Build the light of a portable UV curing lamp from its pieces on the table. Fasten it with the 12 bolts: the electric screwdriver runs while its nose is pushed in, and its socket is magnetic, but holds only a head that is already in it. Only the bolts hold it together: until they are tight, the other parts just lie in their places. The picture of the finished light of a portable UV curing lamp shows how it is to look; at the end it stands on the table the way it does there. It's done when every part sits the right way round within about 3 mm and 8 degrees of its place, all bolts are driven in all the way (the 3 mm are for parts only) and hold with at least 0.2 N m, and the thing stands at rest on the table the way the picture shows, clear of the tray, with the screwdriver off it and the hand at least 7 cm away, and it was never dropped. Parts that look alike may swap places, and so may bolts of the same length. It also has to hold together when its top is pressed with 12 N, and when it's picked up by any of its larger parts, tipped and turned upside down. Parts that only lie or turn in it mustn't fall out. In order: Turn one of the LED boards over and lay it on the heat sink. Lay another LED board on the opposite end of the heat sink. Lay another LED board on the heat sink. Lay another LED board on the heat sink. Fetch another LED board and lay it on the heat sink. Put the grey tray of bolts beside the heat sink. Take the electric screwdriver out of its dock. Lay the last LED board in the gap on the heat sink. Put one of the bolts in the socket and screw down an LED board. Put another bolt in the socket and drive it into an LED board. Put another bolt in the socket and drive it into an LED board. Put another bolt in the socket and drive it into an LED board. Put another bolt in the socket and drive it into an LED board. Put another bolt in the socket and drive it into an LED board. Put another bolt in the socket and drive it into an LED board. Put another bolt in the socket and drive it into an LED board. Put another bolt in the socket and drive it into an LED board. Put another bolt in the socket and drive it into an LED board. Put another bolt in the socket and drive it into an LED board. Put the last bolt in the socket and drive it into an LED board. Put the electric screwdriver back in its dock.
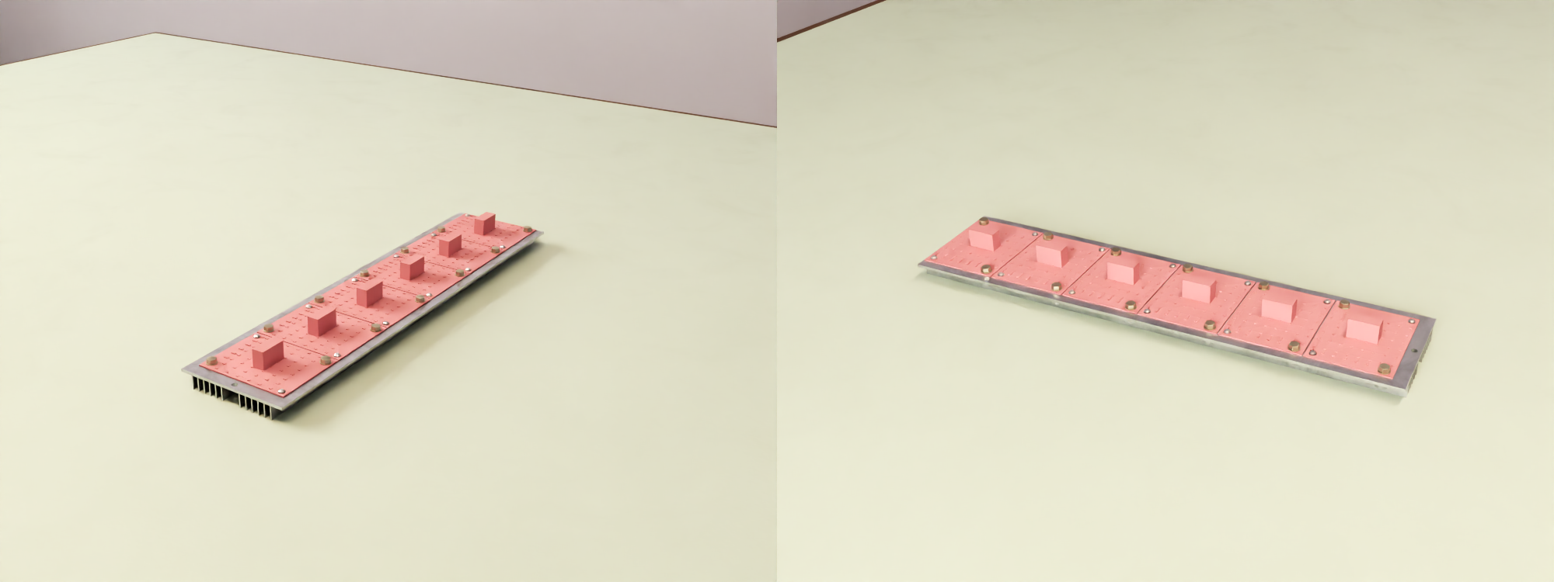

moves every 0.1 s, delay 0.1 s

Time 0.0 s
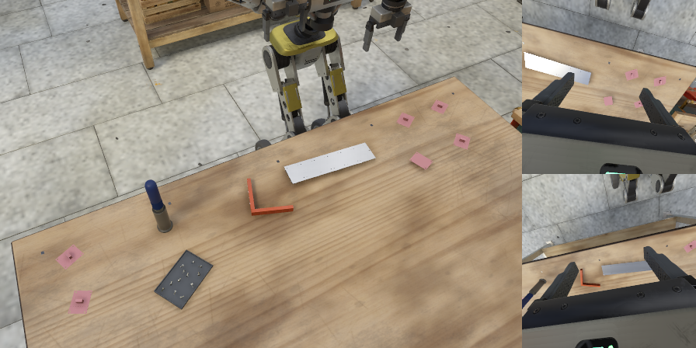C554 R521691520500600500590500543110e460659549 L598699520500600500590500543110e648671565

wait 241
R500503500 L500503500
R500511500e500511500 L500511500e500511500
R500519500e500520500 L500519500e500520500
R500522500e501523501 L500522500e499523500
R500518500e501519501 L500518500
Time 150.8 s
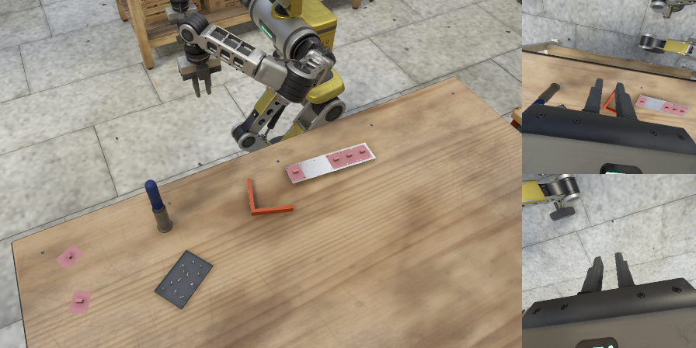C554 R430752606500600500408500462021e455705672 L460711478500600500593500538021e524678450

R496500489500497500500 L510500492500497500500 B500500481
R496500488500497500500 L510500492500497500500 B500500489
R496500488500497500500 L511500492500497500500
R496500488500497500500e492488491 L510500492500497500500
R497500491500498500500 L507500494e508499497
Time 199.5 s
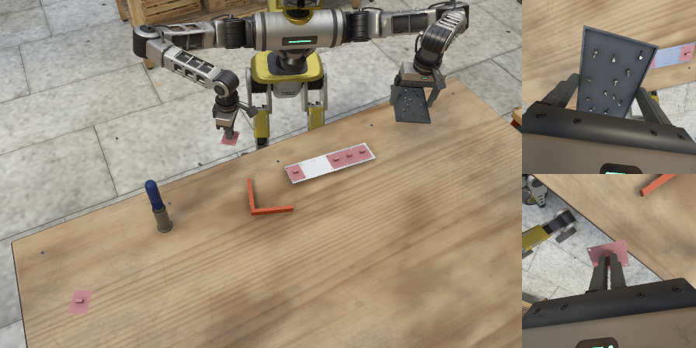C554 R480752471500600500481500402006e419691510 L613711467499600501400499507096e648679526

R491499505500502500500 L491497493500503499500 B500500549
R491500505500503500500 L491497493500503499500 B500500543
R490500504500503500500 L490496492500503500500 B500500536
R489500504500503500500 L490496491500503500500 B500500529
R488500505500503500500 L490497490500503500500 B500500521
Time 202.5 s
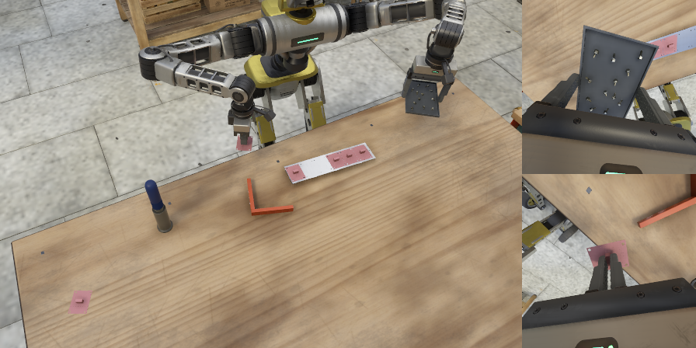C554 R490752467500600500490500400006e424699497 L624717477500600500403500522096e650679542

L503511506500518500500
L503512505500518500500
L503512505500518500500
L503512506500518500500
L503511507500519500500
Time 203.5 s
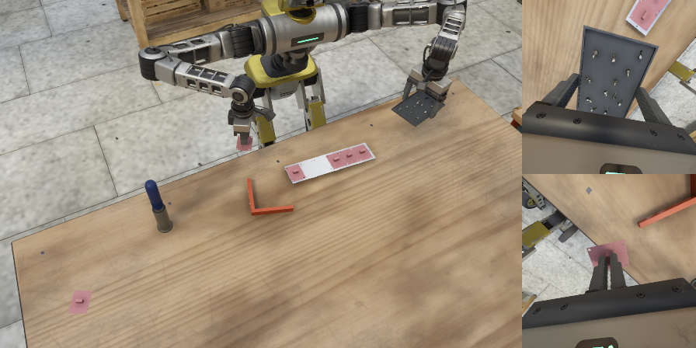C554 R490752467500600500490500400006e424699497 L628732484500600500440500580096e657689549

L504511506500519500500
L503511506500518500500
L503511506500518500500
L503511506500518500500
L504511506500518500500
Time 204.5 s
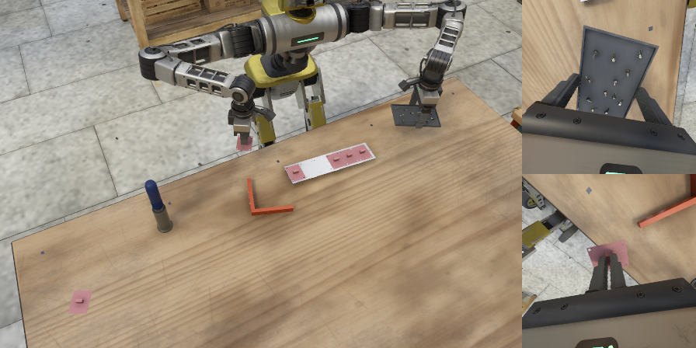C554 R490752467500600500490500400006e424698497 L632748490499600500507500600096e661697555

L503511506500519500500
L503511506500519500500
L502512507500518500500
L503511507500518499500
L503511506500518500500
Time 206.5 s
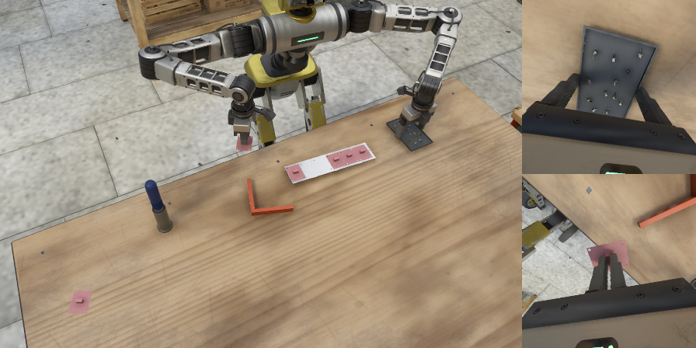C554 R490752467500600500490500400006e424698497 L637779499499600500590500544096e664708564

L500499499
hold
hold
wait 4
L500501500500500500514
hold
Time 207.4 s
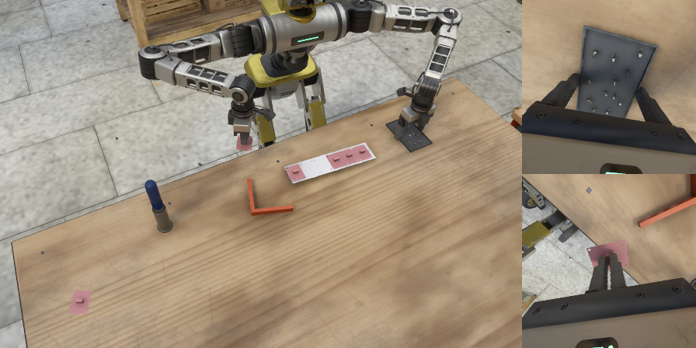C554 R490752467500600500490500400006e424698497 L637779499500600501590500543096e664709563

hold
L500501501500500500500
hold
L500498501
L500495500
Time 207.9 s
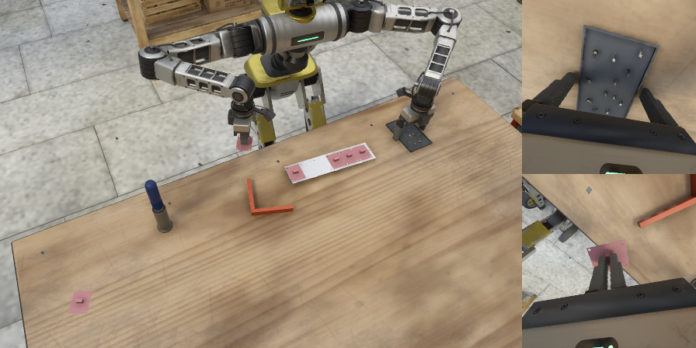C554 R490752467500600500490500400006e424698497 L637780498500600500590500543110e664709563

L500490500
L500486500
L500482501
L501480501
L501478500
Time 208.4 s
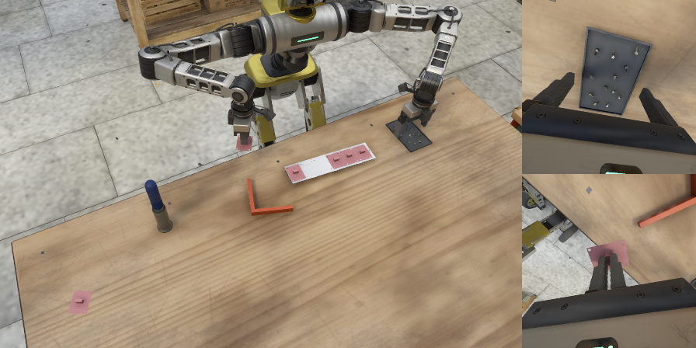C554 R490752467500600500490500400006e424698497 L637774499500600500590500543110e664707565

L500477499
L499479499e499491501
L500482500
L500486500
L501490500
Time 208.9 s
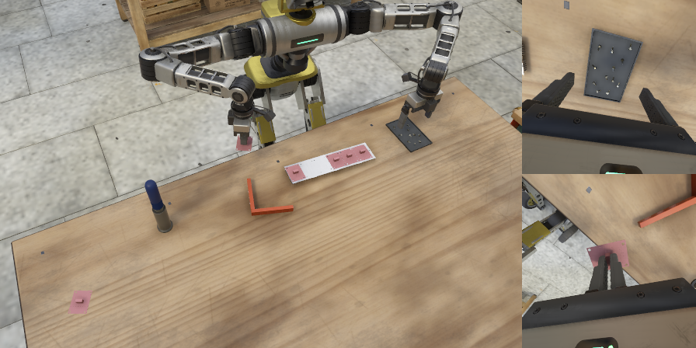C554 R490752467500600500490500400006e424700497 L637762499500600500590500543110e664704566

hold
L500498500
L500500500
hold
hold
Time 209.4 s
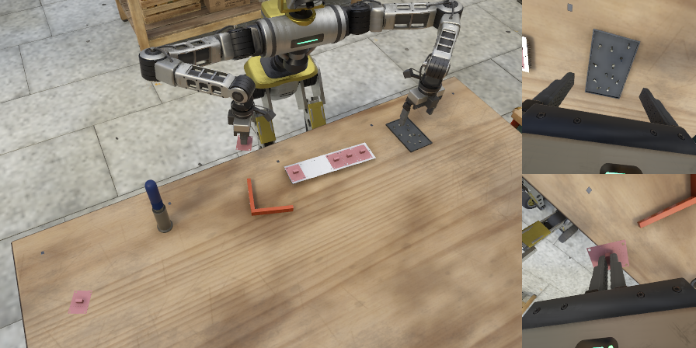C554 R490752467500600500490500400006e424700497 L637760499500600500590500543110e664703566

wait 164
R502500500
R507502499500498500500
R515504497500496500500
R526507496500494500500
R535509495500492500500
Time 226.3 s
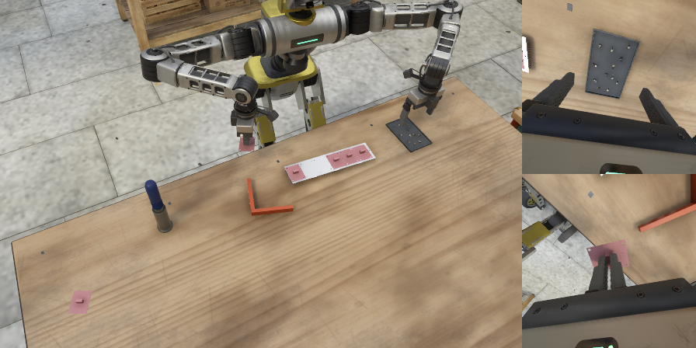C554 R493753466500600500493500400006e427698494 L637760499500600500590500543110e664703565

R543511493500490500500
R548513492500489499500e543486468
R550513492500488499500
R549512492500488499500 L500500500
R549512492500488499500
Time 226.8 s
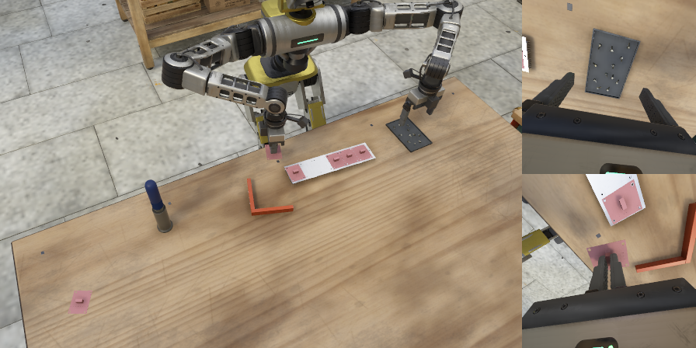C554 R516759462499600500512500401006e447691478 L637760498500600500590500543110e664703565

R547513493500489499500
R543514494499490499500
R535515495499491499500e536504490
R524515496500494500500
R514514497500497500500
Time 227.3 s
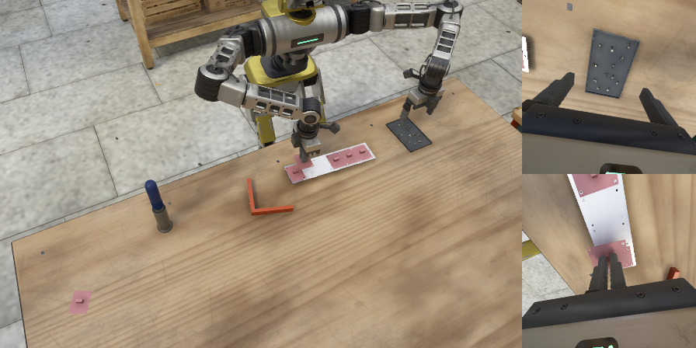C554 R539767458500600500531500405006e471692468 L637760498500600500590500543110e664703565

R506511498
R501507499
hold
hold
R500500500500499500500
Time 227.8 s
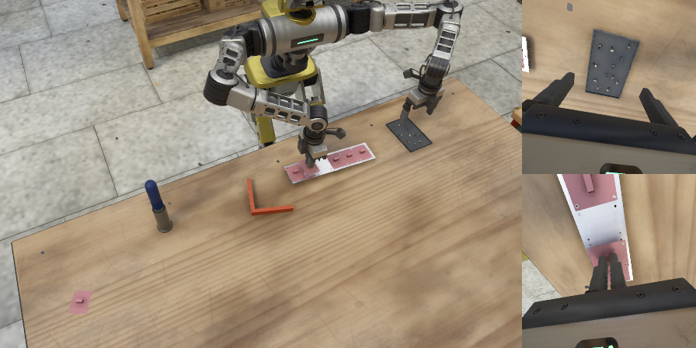C554 R543772457500600500534500406006e475695466 L637760498500600500590500543110e664703565

hold
hold
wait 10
R501501501
R501503501
R501505501
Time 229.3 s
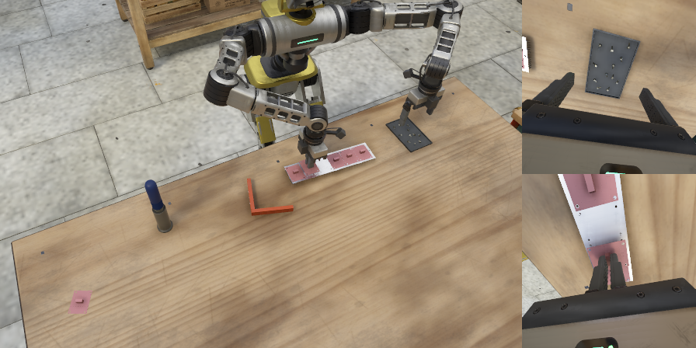C554 R543772458500600500535500406006e475695466 L637760498500600500590500543110e664703565

R500505501
R500505501
R500504500
R500504500
R500504500
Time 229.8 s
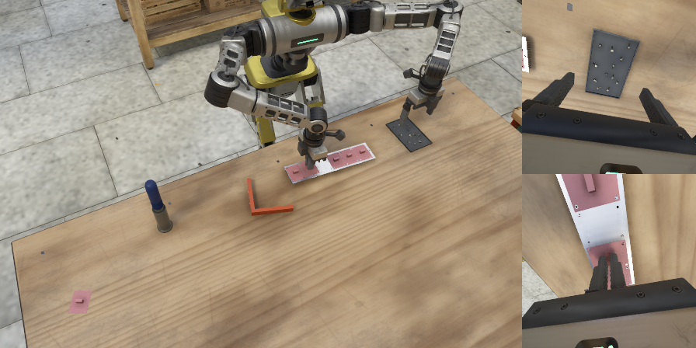C554 R543774458500600500535500406006e476696466 L637760498500600500590500543110e664703565

R500504501
hold
hold
hold
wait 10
R499502501500500500515
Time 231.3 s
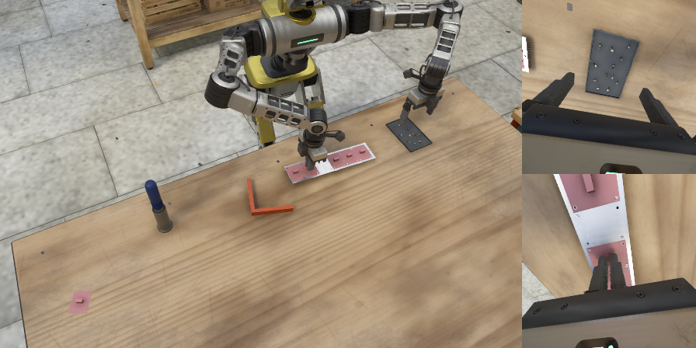C554 R544775458500600500535500406006e476697466 L637760498500600500590500543110e664703565

hold
R500500500
R500497500
R500495500
R500491500
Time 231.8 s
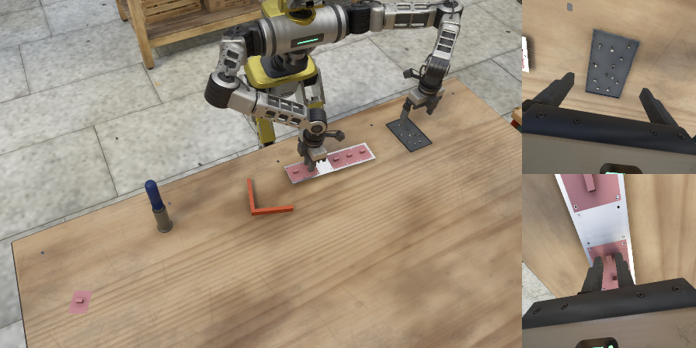C554 R543775458500600500535500406021e476697466 L637760498500600500590500543110e664703565

R500486499
R500483499
R500481500
R500485500
R500490500
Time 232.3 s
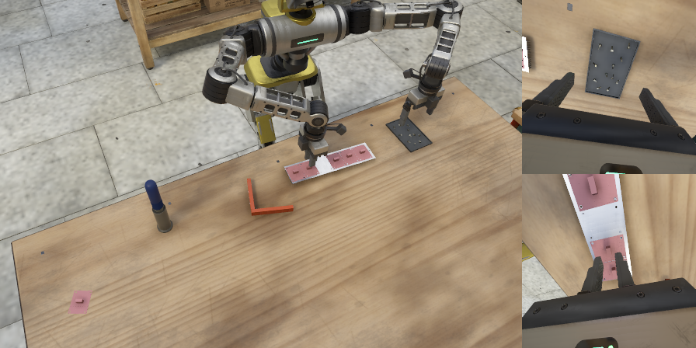C554 R543767458500600500535500406021e474693467 L637760498500600500590500543110e664703565

R500495500
R500498500
hold
hold
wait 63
L498500501
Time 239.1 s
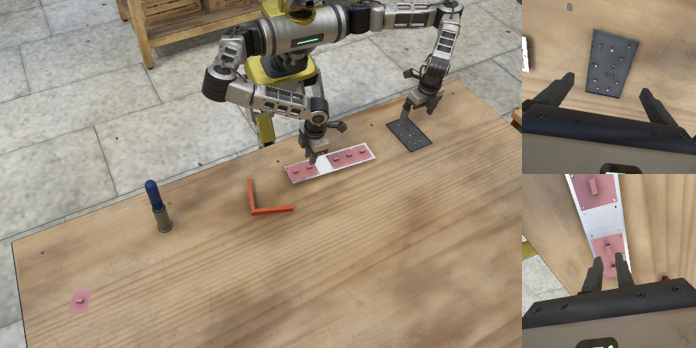C554 R543765458500600500535500406021e474692467 L637760498500600500590500543110e664703565

L495499503
L491498505
L486497508
L482496509
L482495510
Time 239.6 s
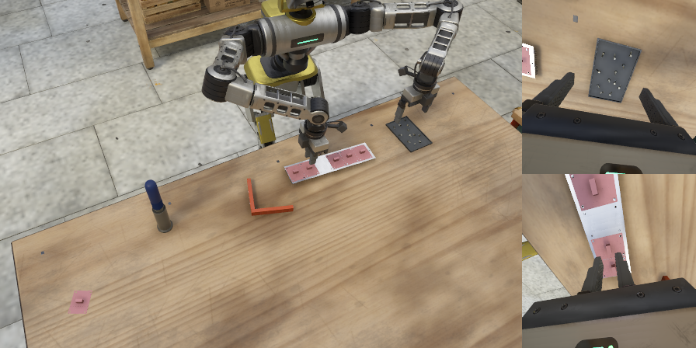C554 R543765458500600500535500406021e474692467 L633759501500600500590500543110e664703566

L485496508
L489498506
L493499503
hold
L499500500
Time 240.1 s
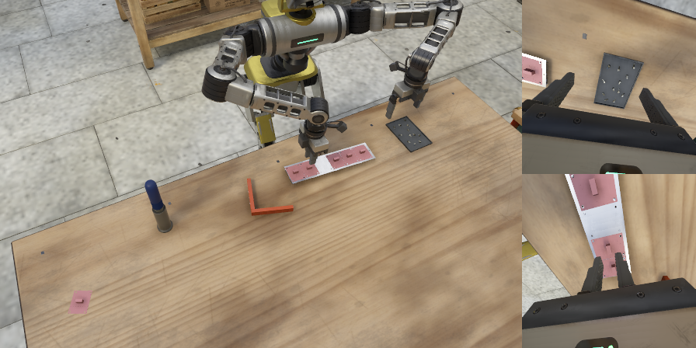C554 R543765458500600500535500406021e474692467 L627757505500600500590500543110e664702566

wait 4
B500500497
R497500500500501500500 L498500497500501500500 B500500490
R492500499500502500500 L496500494500502500500 B500500483
R489500499500503500500 L493500491500503500500 B500500475
R488500499500503500500 L492500490500503500500 B500500468
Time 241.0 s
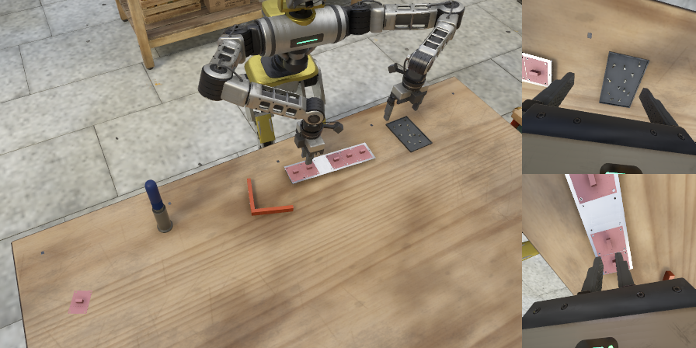C554 R539765458500600500531500405021e470692469 L624757501500600500592500539110e664702561

R487500500500503500500 L492500490500503500500 B500500461
R487500500500504500500 L492500490500503500500 B500500455
R488500500500504500500 L492500491500503500500 B500500448
R489500501500503500500 L491500492500503500500 B500500442
R489500502500502500500 L491500493499503500500 B500500437
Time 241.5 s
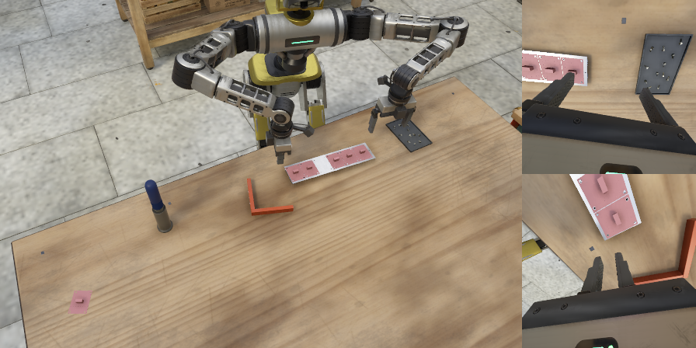C554 R515765459500600500509500400021e449692483 L608757483500600501598500519110e658701534

R490500502500502500500e493497505 L492500494499503500500 B500500433
R491500503500502500500 L493500495500502500500 B500500428
R492500503500503500500 L493499496500502500500 B500500424
R493500503 L493499496500502500500 B500500421
R495500503500501501500 L494500497500502500500 B500500419
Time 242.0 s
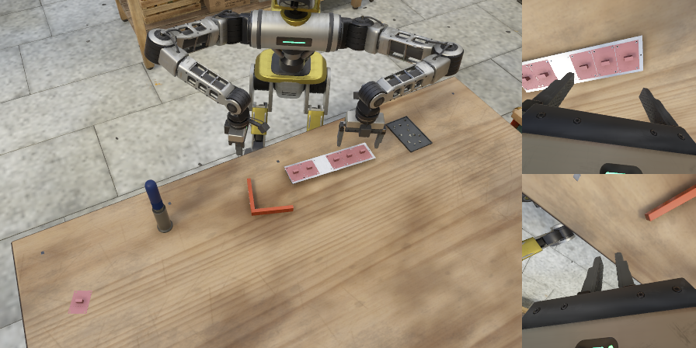C554 R483765470500600500479500402021e426692511 L578757465500600501599500488110e642700499

R496500502501501500500 L495500498 B500500418
R497500502501501500500 L496500499 B500500417
R498500502500501500500 B500500416
R499500502 L499500500500501500500 B500500416
L499500500 B500500417
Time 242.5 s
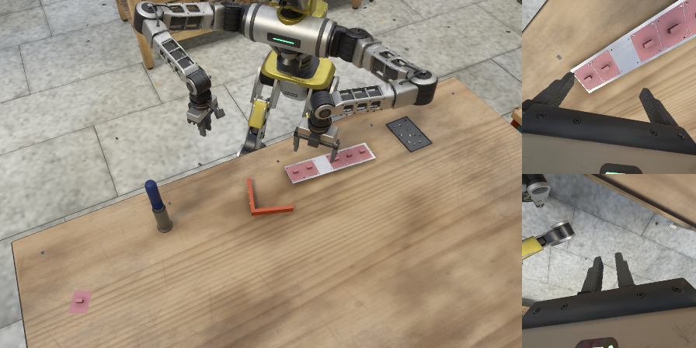C554 R454765492500600500448500415021e413692549 L542757456500600501590500457110e613700468

R500500499 L500500500 B500500418
R501500498 L502500500 B500500421
R502500497500499500500 L504500500500499500500 B500500424
R503500496 L505500499500498501500 B500500428
R503500495500499500500 L506500499 B500500432
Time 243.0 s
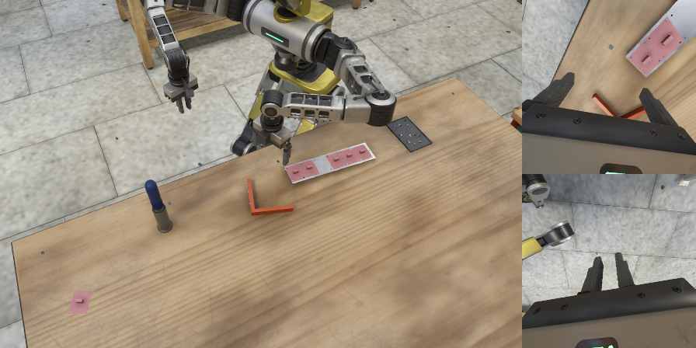C554 R435765519500600500425500434021e413692585 L508757459501600501573500431110e580700449

R503499494500498500500 L507500498499498500500 B500500437
R503499493500497500500 L507500498499498500500 B500500442
R503500492 L508500497500498500500 B500500447
R503500491500498500500 L509500496500498500500 B500500454
R503500490500497500500 L510500496500497500500 B500500461
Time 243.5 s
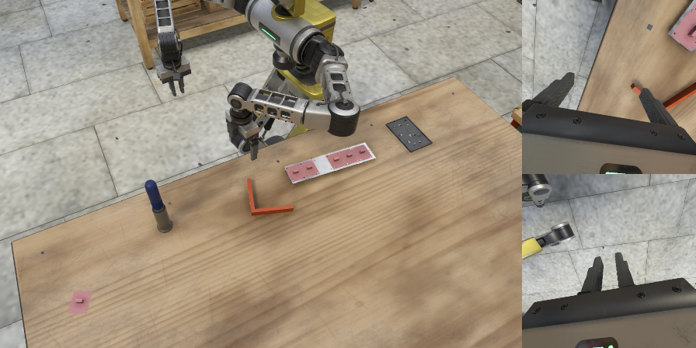C554 R427765540500600500413500450021e420692609 L487757466500600500558500418110e555701441

R503500489500497500500 L511500495500497500500 B500500467
R503500488500497500500 L511500495500497500500 B500500474
R503500488500497500500 L511500495500497500500 B500500482
R503500488500497500500 L512500494500497500500 B500500489
R503500487500497500500 L512500494500496500500
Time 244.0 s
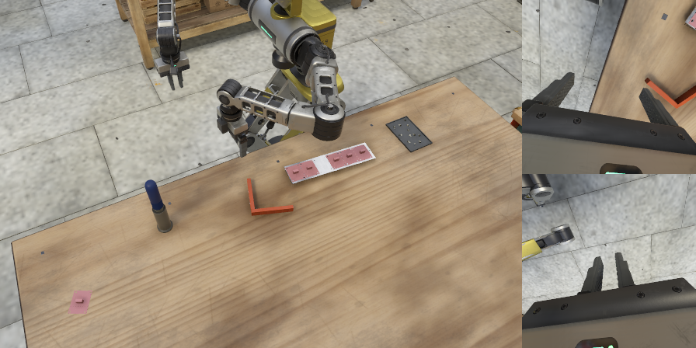C554 R425765546500600500411500455021e425692616 L481757469500600500553500415110e547702439

R503500488500497500500 L511500495
R502500491500497500500 L508500496500498500500
R501500495 L505500497
L502500499500499500500
hold
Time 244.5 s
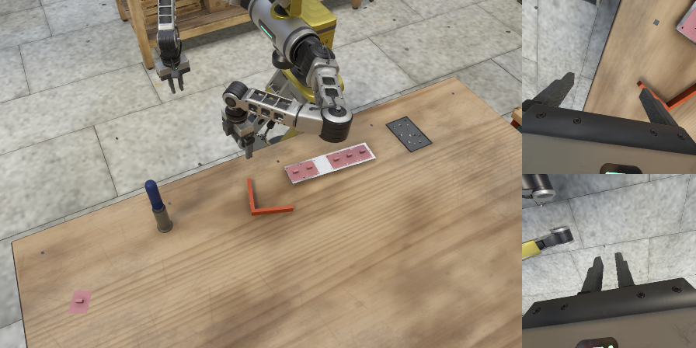C554 R426765542500600500412500452021e425692611 L485757467500600500556500417110e552703439

hold
hold
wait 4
B506500499
R500500501 L499500500 B518500498
R499501501 L497501500 B532500496
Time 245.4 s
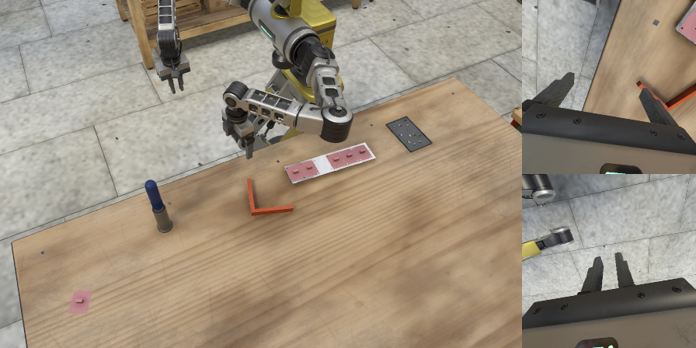C554 R426765541500600500412500452021e424692611 L485757466500600500556500417110e551703439

R498501501500501500500 L496501500500501500500 B544500494
R498501502 L497500501 B553500493
R499501502 L498500501 B559499493
R499501502 L498500501 B562499492
B562499492
